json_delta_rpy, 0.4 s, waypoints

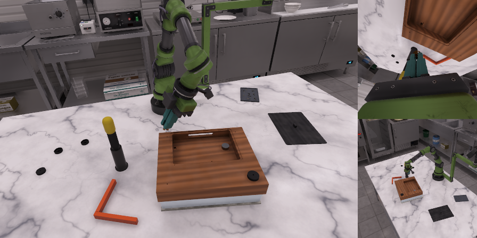R 410 -62 197, -17 -41 -89, 90 30 -31, 6. Camera 941 -127 592, -80 16 -58, 23 97 -5

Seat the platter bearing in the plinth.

{"arm": {"position": {"x": -3.1, "y": -0.7, "z": 44.5}, "rotation": {"roll": -7.5, "pitch": -4.7, "yaw": 18.8}, "grip": 0.05}}
